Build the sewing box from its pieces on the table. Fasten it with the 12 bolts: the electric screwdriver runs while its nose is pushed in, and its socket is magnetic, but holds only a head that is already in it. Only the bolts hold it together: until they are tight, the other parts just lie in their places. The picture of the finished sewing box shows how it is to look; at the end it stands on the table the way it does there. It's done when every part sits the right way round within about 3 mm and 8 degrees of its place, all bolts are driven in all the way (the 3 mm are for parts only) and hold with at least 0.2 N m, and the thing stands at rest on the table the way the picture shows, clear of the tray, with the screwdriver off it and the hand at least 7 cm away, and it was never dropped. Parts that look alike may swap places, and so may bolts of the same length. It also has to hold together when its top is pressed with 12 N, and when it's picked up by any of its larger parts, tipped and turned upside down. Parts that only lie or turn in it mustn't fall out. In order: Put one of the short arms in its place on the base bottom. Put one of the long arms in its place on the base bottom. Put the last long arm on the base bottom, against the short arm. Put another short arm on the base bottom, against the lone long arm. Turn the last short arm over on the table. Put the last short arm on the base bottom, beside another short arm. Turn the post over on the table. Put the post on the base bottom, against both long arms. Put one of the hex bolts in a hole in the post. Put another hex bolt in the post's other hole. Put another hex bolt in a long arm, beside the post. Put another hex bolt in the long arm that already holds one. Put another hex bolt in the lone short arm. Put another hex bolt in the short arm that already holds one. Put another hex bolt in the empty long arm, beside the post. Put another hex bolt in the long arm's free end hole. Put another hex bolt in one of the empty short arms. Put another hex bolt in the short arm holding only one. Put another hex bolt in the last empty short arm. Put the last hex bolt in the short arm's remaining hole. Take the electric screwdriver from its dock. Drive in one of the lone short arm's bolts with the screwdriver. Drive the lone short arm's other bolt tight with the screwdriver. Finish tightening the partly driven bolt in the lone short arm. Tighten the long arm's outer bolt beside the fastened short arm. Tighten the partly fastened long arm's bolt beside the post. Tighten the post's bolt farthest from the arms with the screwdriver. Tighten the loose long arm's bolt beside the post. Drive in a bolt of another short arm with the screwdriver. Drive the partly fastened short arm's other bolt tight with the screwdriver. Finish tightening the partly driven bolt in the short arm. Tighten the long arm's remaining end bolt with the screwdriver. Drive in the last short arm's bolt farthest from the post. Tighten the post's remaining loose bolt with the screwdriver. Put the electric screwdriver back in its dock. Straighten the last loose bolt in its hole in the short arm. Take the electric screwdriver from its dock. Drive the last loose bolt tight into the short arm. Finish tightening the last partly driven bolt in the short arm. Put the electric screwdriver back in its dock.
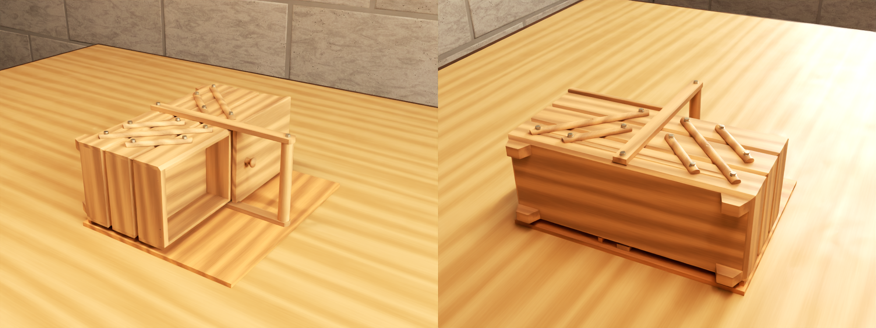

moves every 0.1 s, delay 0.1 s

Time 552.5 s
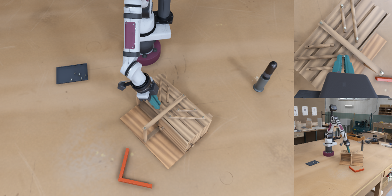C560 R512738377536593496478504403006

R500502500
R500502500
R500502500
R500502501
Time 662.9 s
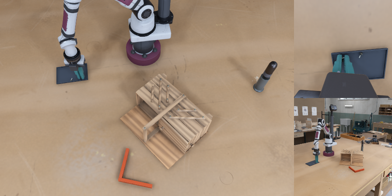C560 R423770434500600500400500503006

R500501502
hold
R501501500500500500507
hold
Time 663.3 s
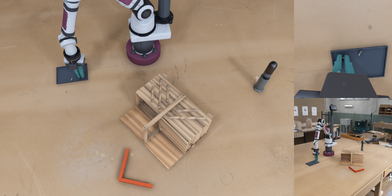C560 R423770434500600500400500503006

hold
hold
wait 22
R500499500
R500494500
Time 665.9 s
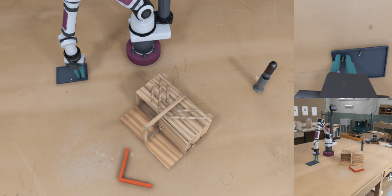C560 R423770434500600500400500503013

R500489501501500500500
R500486501504500500500
R500486500507500499500
R500491500512500499500
